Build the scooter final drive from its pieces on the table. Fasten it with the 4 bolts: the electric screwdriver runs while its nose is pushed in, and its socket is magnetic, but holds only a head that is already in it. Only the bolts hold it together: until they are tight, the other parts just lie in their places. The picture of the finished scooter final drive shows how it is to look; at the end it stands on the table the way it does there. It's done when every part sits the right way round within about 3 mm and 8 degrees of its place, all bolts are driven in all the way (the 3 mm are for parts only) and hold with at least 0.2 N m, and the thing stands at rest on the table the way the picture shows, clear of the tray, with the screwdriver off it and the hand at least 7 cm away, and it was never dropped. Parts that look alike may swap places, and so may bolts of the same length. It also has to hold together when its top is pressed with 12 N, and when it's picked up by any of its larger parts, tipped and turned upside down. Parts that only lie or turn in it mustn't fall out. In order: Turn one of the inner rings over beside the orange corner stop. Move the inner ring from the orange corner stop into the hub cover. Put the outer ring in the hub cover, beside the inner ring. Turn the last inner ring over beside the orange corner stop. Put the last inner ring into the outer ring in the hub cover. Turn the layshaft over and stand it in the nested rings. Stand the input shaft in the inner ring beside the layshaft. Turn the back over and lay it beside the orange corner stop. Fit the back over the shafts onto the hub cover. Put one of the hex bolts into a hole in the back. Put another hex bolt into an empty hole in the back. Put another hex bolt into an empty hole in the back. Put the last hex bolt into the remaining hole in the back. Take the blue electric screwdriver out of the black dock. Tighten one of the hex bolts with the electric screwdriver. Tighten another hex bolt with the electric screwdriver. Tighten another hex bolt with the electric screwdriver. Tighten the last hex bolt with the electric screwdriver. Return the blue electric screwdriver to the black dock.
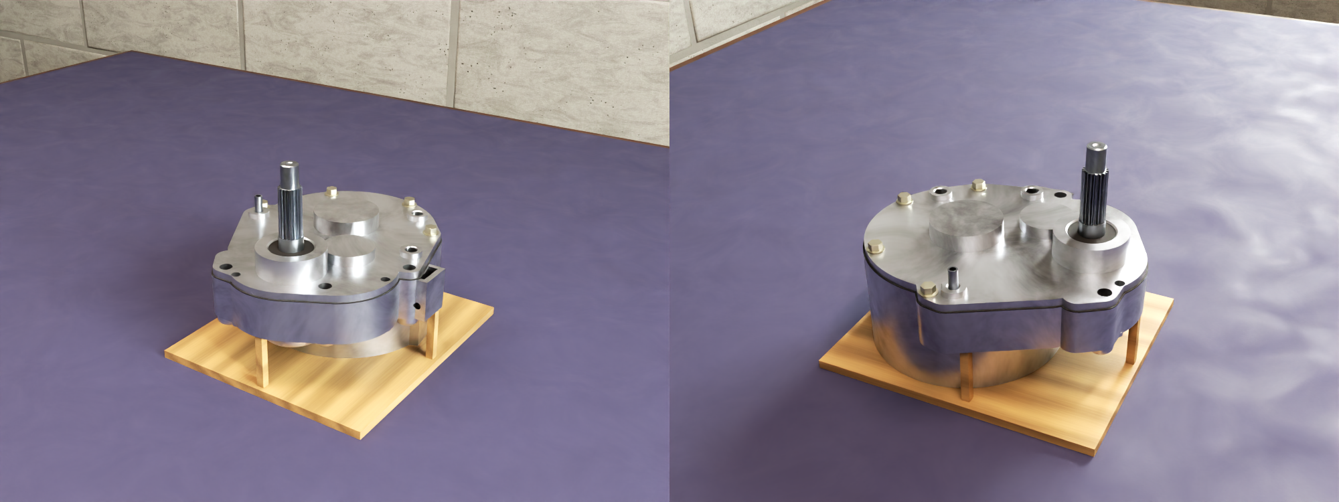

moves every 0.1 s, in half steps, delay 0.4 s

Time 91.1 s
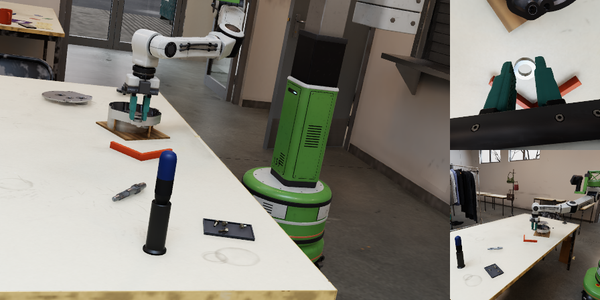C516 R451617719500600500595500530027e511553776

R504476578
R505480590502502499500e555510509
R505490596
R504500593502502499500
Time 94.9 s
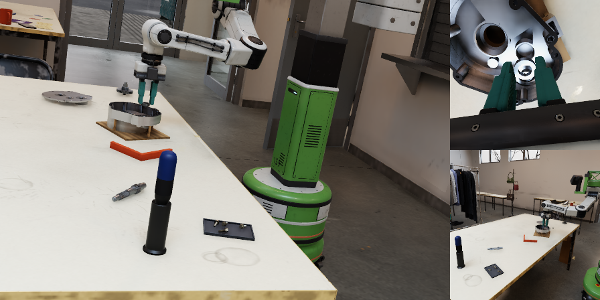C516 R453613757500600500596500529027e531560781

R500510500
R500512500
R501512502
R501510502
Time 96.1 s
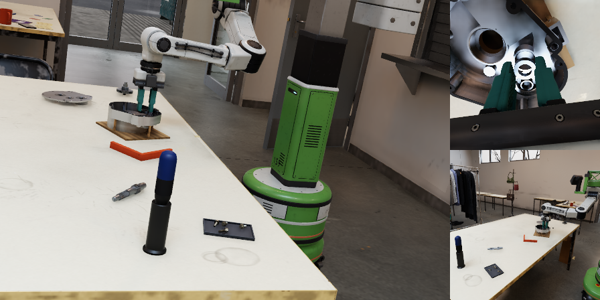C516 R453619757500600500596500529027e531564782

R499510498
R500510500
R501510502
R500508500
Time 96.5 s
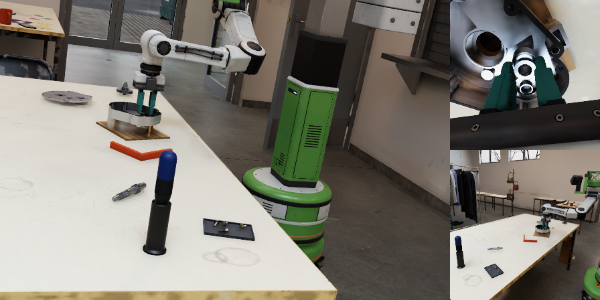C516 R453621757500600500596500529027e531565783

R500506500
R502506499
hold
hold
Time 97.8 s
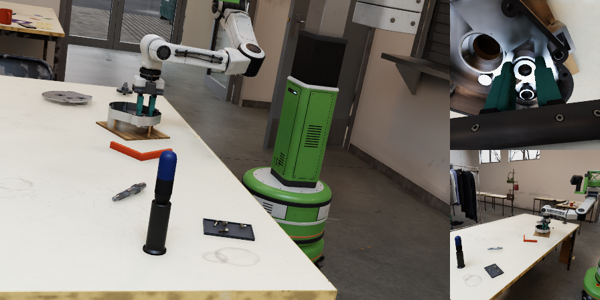C516 R453624757500600500596500529027e531566783

hold
R498494501
R499486502
R501474502
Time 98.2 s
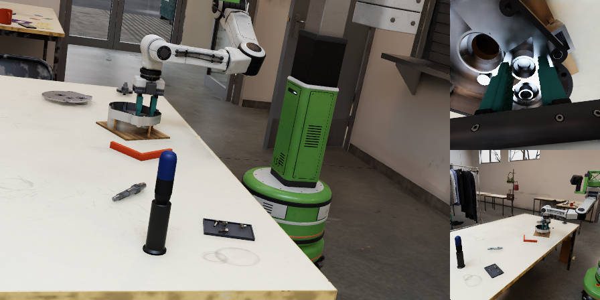C516 R453625757500600500596500529034e532566783

R500462500
R500456500
R499456502
R498460501
R498470501
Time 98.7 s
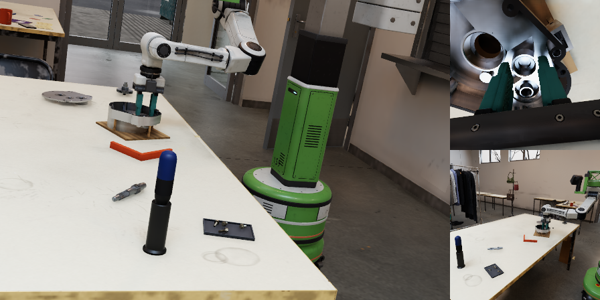C516 R453621757500600500596500529034e532564782

R498482501
hold
hold
hold
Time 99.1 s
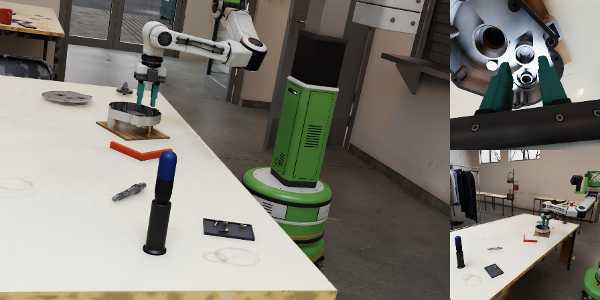C516 R453613757500600500596500529034e532561781

hold
hold
hold
hold
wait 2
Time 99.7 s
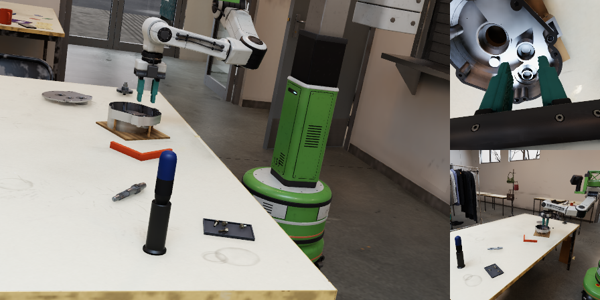C516 R453611757500600500596500529034e531560781

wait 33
R501496504500502500515
R498490513
R493484527500506500500e499488496
R484476546500512500500
R476470567500516500500
R470470585500520500500e480484489
R467476597500522500500e477468484
R466486601500524500500
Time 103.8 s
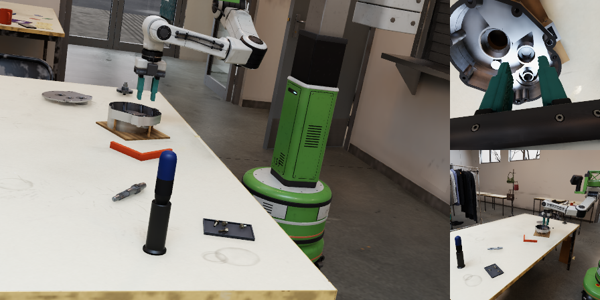C516 R452609760500600500596500527034e531559781

R465496602500526500500e458494491
R465506604502524499500
R468516601502524499500
R470530598500524500500
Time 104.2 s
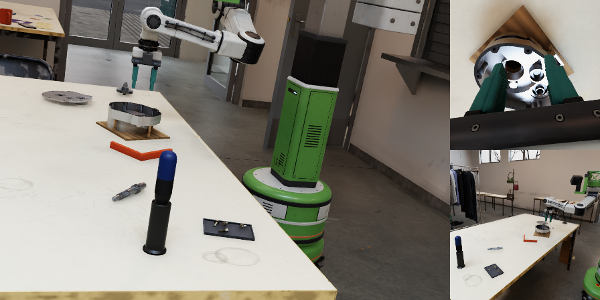C516 R445603779500600499599501512049e526554778

R471544589500522500500e448526507
R475562580500518500500
R479572566502514499500
R482574553502512499500
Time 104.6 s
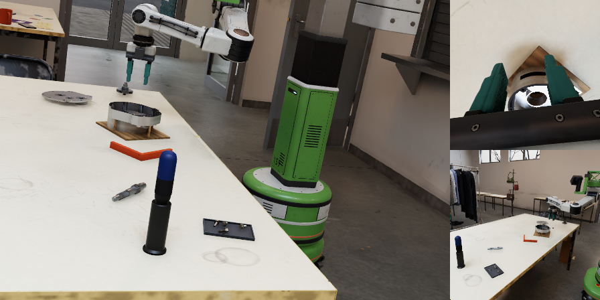C516 R438605800500600499600500494049e515558778

R485562535500510500500
R490546524
R496528514501502502500e493510504
R500514506
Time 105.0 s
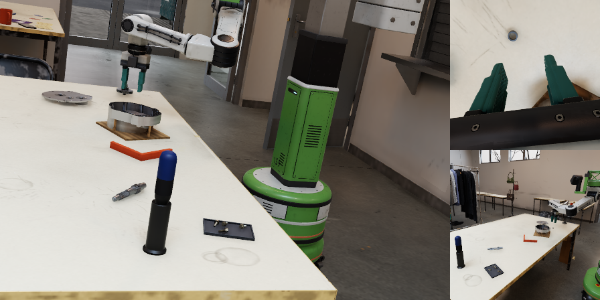C516 R433619816500600500598500481049e507566781

R500502500
hold
hold
hold
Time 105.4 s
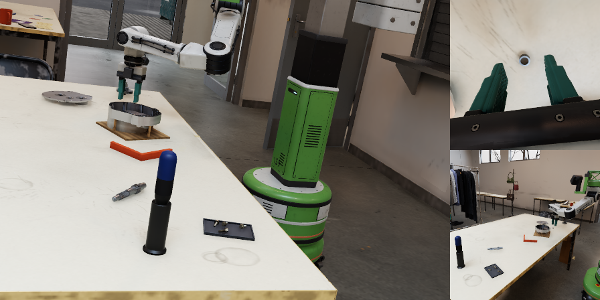C516 R431627820500600500597500478049e505569782

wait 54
R500500500498502501497
R499500498494504502500
R499502498490508503500
R499504496484510502500
R497504497479514506497
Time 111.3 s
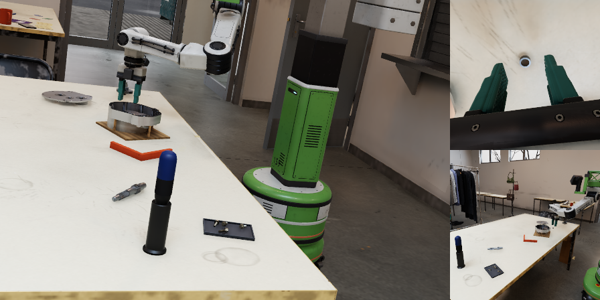C516 R431627820499600500597501478049e505569782

R497502497476518509500
R497504497472520510497
R496504495470520511500
R496504495470520513497
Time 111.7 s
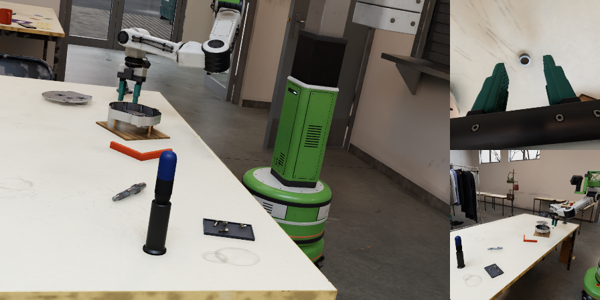C516 R431628820497600491596500472043e504568781

R496504495471522515500
R497506497473522514497
R497504497473520516500
R497504497474520518497e493488498
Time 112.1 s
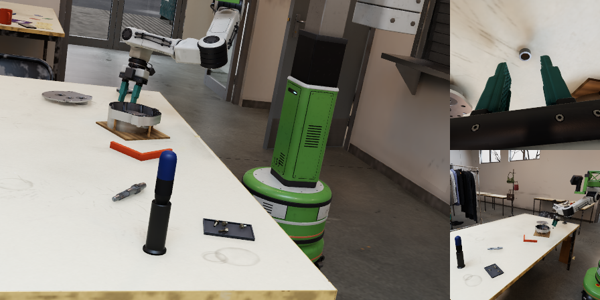C516 R430629818487595472591500458037e500565781

R499506496474520518500
R499508498476520517497
R501508498480518516500
R501510498485514513500
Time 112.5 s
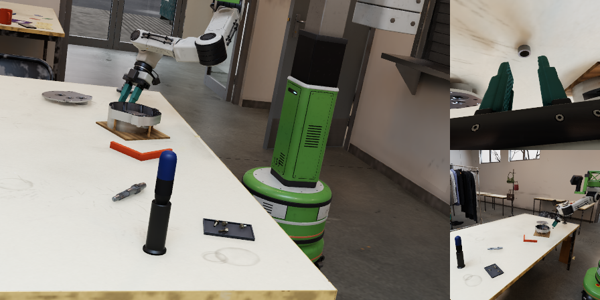C516 R429630818469584456582501443031e498562780

R499512498490508509500
R500512500495504505500
R500508500
R500506500498502501500
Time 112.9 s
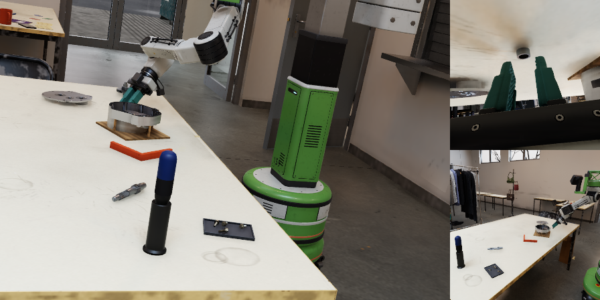C516 R429632817454573449574500433028e499561780

hold
R500500500500500500500
hold
R500500500500500500497
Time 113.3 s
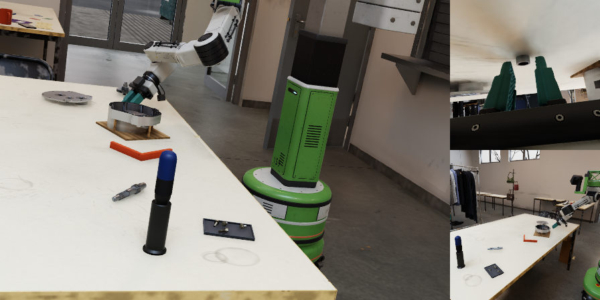C516 R429634817451570449573500431028e499563780

R500500500500500500500
hold
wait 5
R500500500500500500497
hold
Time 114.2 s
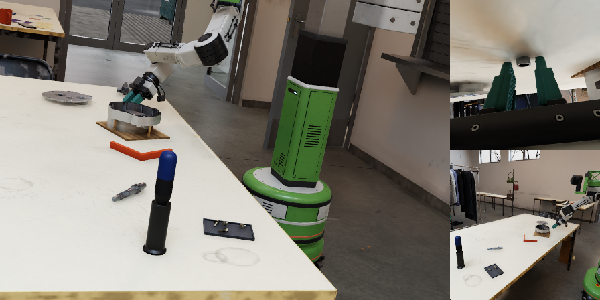C516 R429634817451570449573500431028e499563780

R500500500500500500497
hold
R500498500500500500497
hold
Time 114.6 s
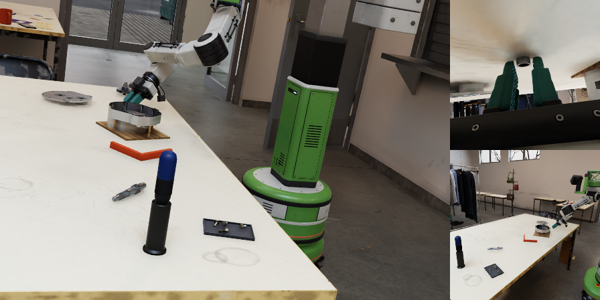C516 R429634817451570449573500431022e499563780

R500498500500500500497
hold
hold
hold
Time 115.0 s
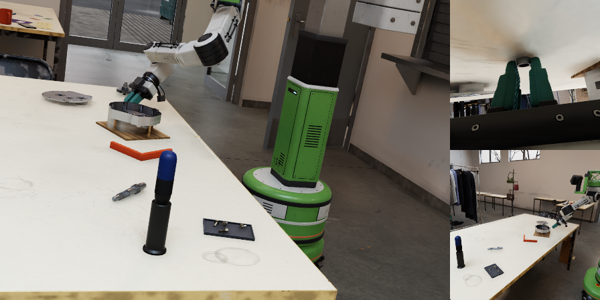C516 R429634817451570449573500431017e499563780

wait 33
R502494499
R502486501e495490497
R501480502
R500478500
R499478498
R500478500
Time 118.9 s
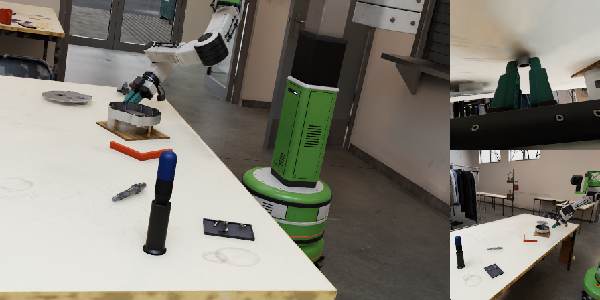C516 R429633817451570449573500431016e499562780

R500486500
hold
hold
hold
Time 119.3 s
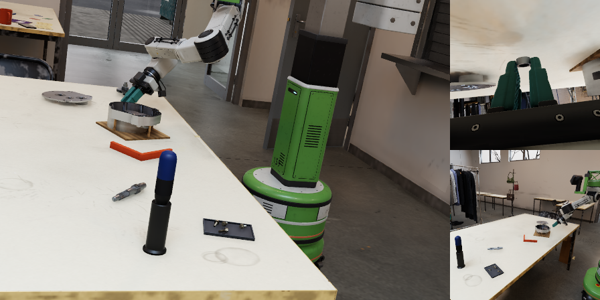C516 R429629817451570449573500431016e499560779

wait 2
R500492500
R500480500e496478499
R500464500e496462501
R501452502e498450501
R501446502e501444502
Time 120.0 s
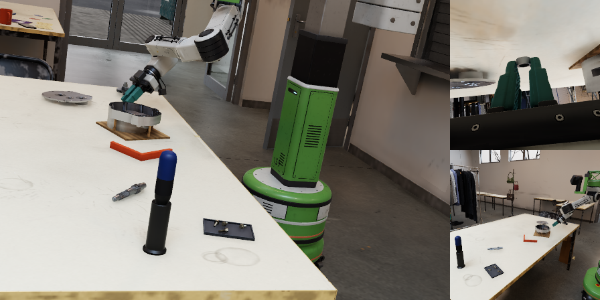C516 R429628817451570449573500431016e499559779

R500438500e501436502
R500432500e501430502
R500432500e503430503
R500436500e504432505
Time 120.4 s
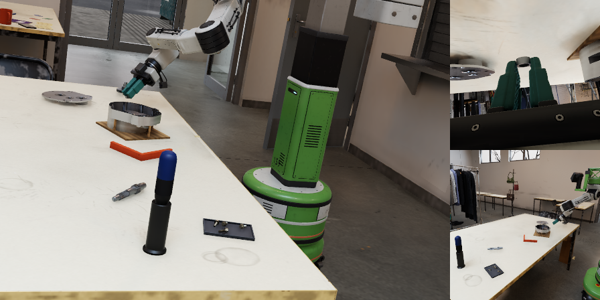C516 R429618817451570449573500431016e498549778

R500444500e506438507
R500456500e505448509
R500470500e507462510
R501484502e507478509
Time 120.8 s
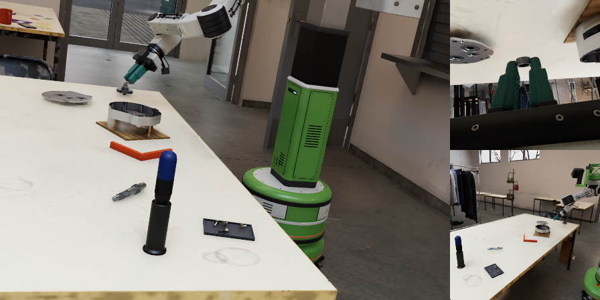C516 R429606817451571449572501431016e498539778

hold
hold
R500500500
hold
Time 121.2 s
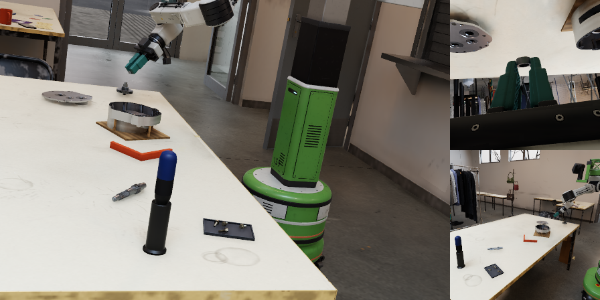C516 R429598817451570449573500431016e498529778

hold
hold
B500502500
B500506500
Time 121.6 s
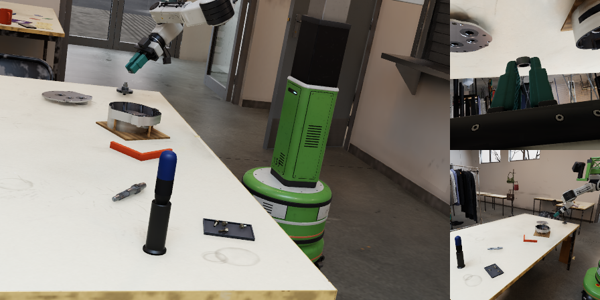C516 R430598817451570449573500431016e498529779

B501511500
B502515500
B502520500
B501525500
B502530500
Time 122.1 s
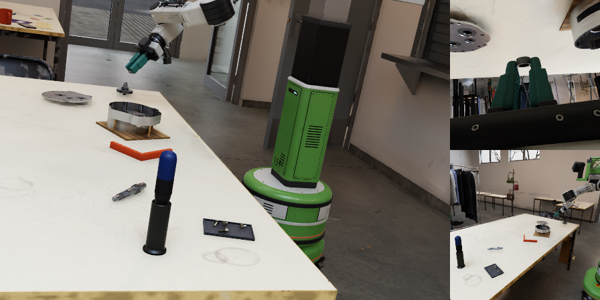C516 R430598814451570449573500431016e499528776

B503534499
B503538499
B503542500
B503545500
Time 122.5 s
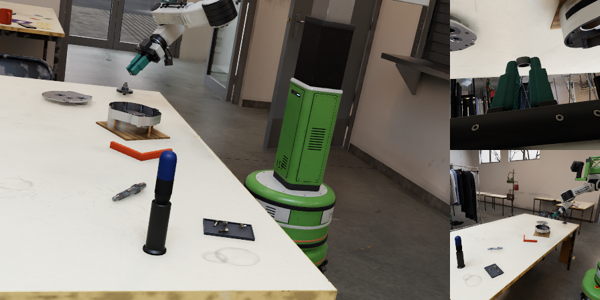C516 R432598806451570449573500431016e500528769

B504549500
B504552500
B504554499
B504557499
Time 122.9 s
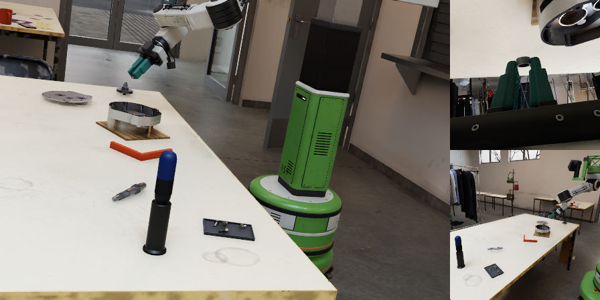C516 R436598787451570449573500431016e505528748

B504559500
B505560500
B505561500
B504562500
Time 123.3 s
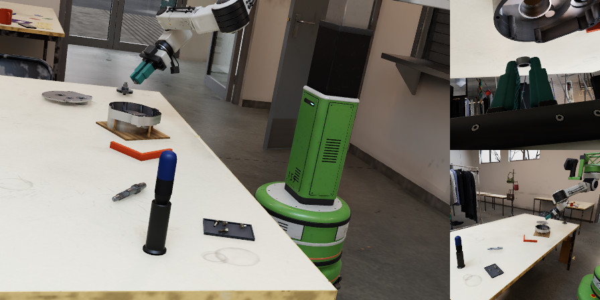C516 R441598767451570449572500431016e509528731

B504563499
B505562499
B505562500
B504561500
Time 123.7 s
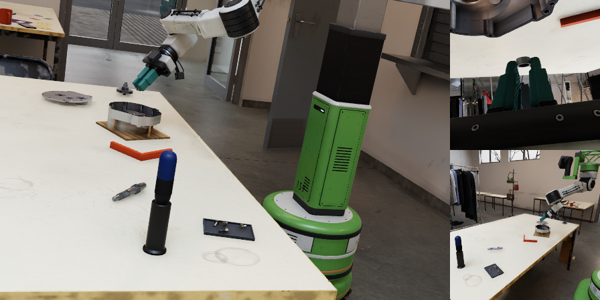C516 R447598741451570449572500431016e514528706

B504560499
B505558499
B505556500
B504554500
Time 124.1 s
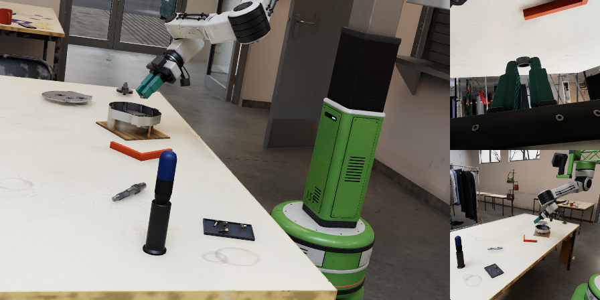C516 R453598711451570449572500431016e522528673

B503551500
B503547500
B504544500
B503541500
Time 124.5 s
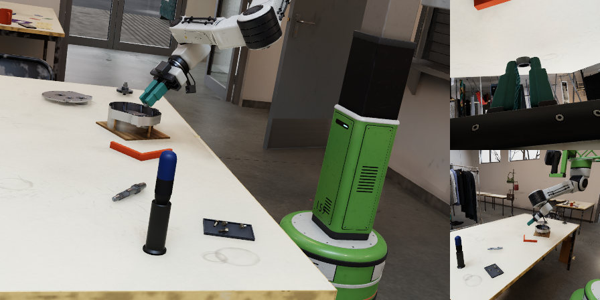C516 R459598688451570449572500431016e527528649

B503537499
B503533499
R498500501 B502528500
B501523500
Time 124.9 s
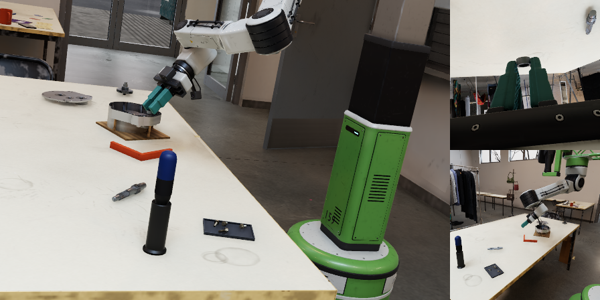C516 R463598668451570449572500431016e531528630

B501519500
B501514500
B501509500
B501504500
